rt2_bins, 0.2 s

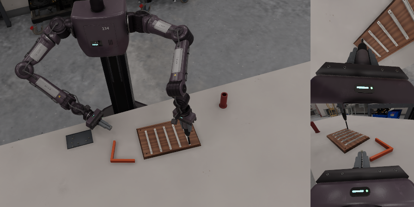R 475 2 840, 49 83 -28, 86 -51 0, 2. L 574 422 920, 3 11 -99, -64 -76 -10, 31. Base. Camera 1642 324 2324, -66 -3 -75, 3 100 -7

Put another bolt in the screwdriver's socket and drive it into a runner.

0 128 128 128 128 128 128 255 125 116 126 148 124 128 255 128 128 128
